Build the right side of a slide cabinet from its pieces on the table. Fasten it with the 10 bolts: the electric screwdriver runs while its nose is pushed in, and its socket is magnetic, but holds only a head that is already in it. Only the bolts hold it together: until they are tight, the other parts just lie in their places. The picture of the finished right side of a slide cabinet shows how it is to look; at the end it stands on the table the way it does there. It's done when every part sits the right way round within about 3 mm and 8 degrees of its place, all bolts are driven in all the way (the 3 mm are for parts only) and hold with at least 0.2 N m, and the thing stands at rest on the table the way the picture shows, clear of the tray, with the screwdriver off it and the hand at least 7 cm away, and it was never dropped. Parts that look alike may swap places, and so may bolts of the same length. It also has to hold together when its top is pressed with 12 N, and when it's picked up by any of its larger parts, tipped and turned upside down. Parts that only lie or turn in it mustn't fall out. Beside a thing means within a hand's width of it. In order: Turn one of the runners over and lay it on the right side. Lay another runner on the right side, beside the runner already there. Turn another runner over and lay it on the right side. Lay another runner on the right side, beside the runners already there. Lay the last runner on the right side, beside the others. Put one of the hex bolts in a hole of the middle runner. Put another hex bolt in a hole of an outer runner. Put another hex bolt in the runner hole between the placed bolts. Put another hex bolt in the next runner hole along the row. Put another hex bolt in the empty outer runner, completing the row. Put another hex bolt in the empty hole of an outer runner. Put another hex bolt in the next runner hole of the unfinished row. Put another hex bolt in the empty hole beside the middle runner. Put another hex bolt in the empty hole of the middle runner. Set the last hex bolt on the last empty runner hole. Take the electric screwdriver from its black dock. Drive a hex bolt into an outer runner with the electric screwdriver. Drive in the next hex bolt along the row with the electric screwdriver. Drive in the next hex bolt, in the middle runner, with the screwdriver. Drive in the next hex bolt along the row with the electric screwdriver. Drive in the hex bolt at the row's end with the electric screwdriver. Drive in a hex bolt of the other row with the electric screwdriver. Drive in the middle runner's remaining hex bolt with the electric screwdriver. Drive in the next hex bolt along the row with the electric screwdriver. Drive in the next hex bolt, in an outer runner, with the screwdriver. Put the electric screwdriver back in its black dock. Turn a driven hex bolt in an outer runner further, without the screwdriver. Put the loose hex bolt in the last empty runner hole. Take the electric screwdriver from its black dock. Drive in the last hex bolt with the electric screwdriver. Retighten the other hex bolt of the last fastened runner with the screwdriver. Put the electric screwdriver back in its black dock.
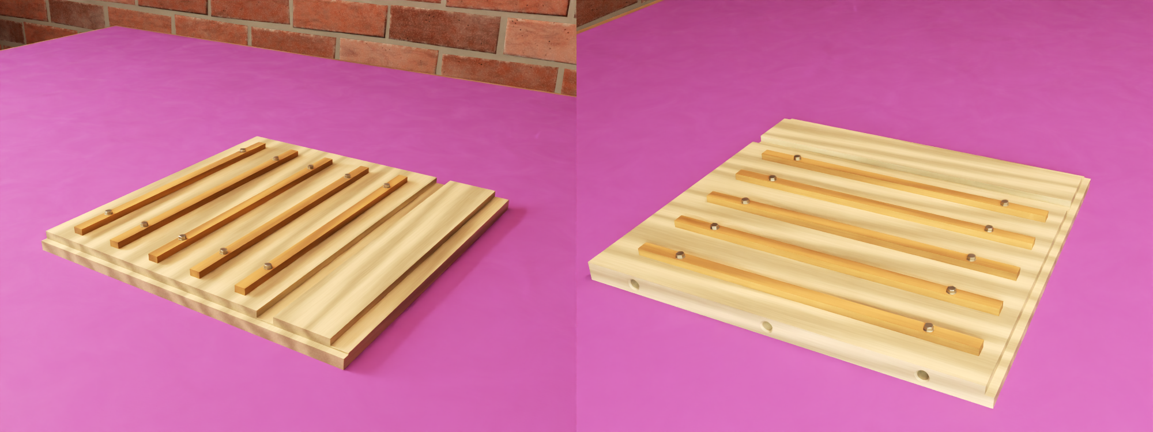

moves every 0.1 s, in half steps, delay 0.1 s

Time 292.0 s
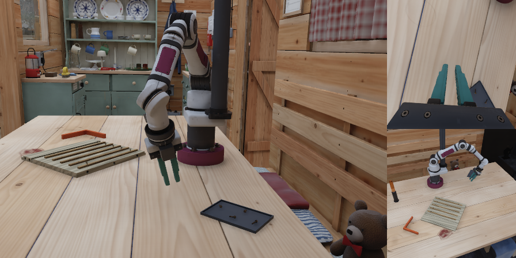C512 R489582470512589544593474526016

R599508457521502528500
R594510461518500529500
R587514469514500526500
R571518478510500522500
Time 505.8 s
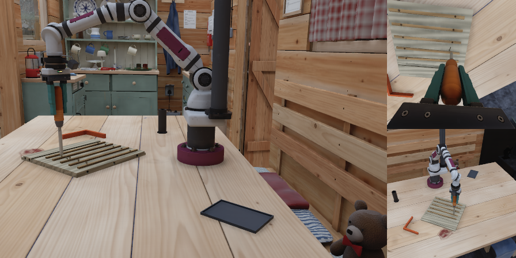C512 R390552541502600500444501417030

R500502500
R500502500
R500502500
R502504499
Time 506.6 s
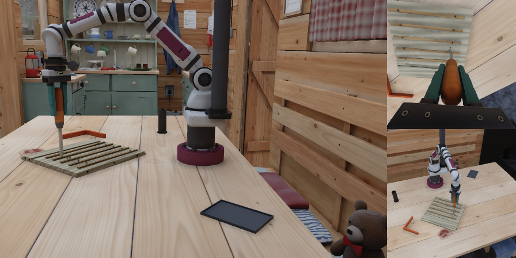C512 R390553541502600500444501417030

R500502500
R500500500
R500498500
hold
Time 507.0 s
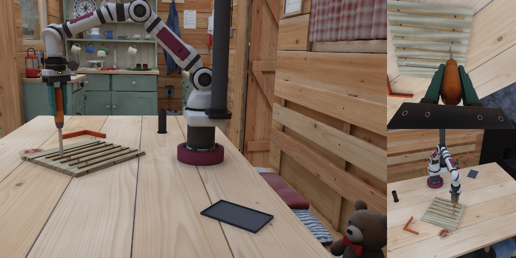C512 R390553541502600500444501417030

hold
hold
hold
hold
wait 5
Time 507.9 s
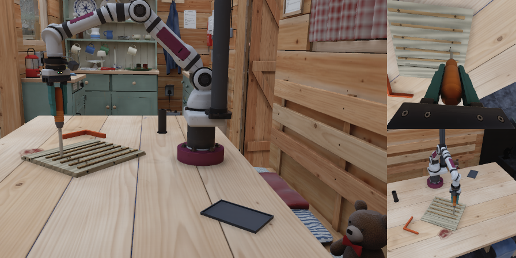C512 R390553541502600500444501417030

R500502500
R500504500
R500506500
R500508500
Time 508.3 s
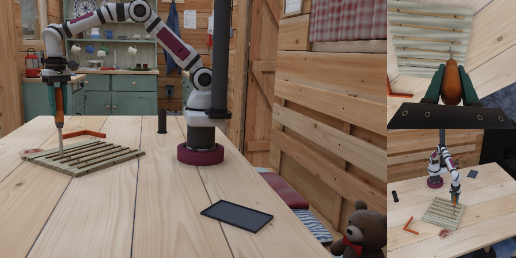C512 R390553541502600500444501417030

hold
R500508500
hold
hold
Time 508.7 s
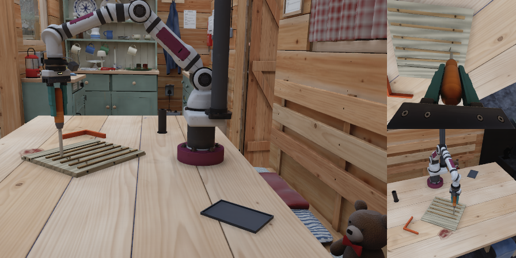C512 R390554541502600500444501417030

R501506502
hold
hold
hold
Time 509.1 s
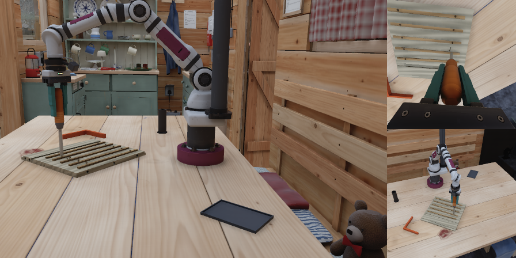C512 R390554541502600499444501417030

R500506500
hold
hold
hold
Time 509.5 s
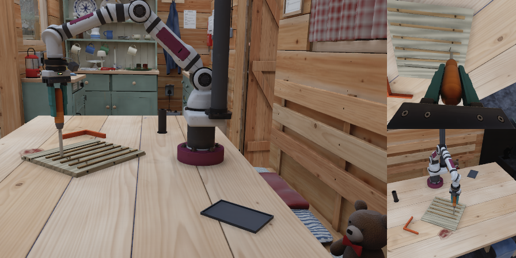C512 R390554541502600499444501417030

hold
hold
hold
hold
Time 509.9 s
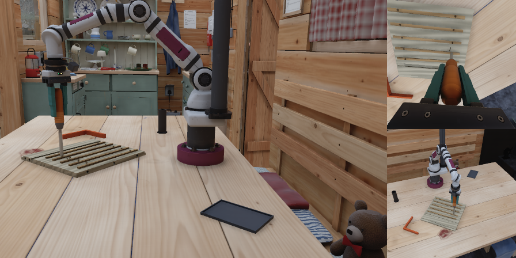C512 R390554541502600499444501417030

R499506503
hold
R501506502
R500506500
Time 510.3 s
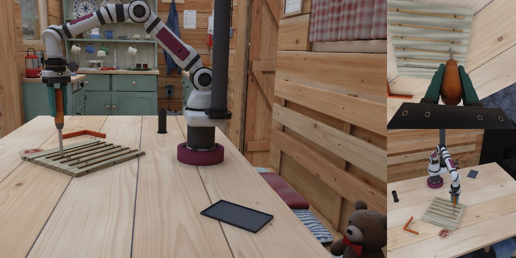C512 R390554541502600499444500417030

R500506500
hold
hold
R500506500
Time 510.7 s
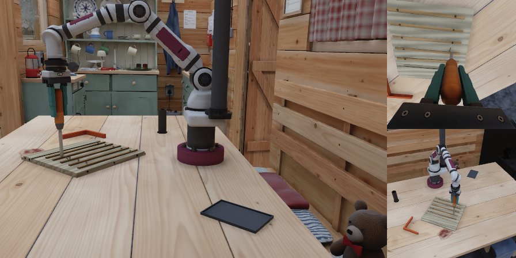C512 R390554541502600499444501417030

hold
hold
R500506500
hold
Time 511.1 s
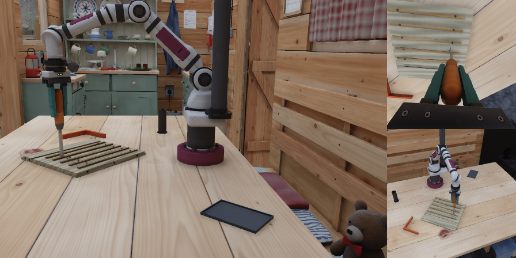C512 R390554541502600499444501417030

hold
hold
R500506500
hold
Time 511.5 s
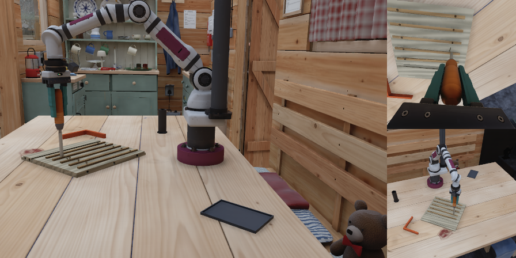C512 R390554541502600500444501417030

hold
R500506500
hold
hold
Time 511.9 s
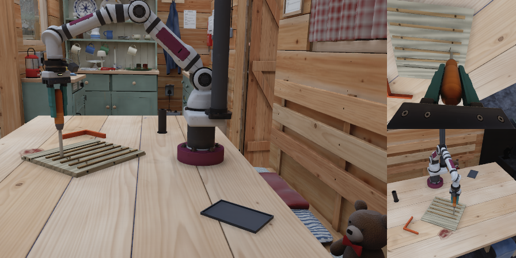C512 R390554541502600500444501417030

hold
R500506500
hold
hold
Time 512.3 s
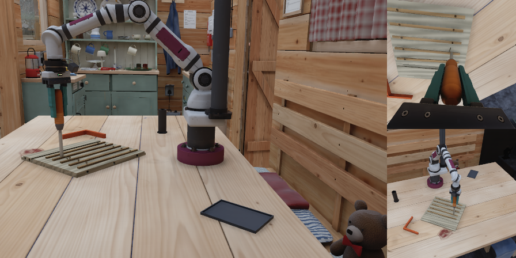C512 R390555541502600500444501417030

R500506500
hold
hold
hold
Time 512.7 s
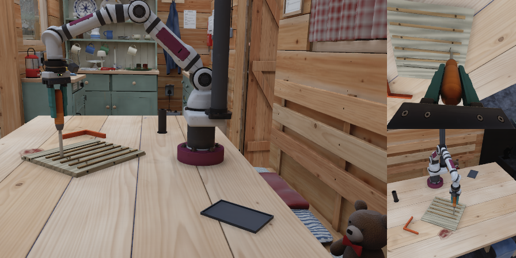C512 R390555541502600500445501417030

hold
hold
hold
hold
R501502502
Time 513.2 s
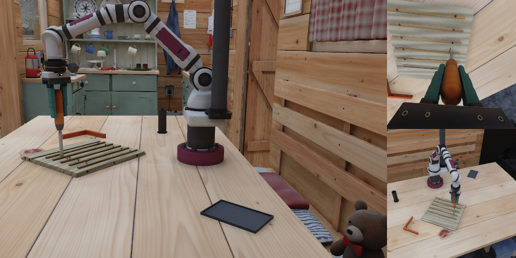C512 R390555541502600500444501417030

R501498502
R499496503
R498496501
R500494500
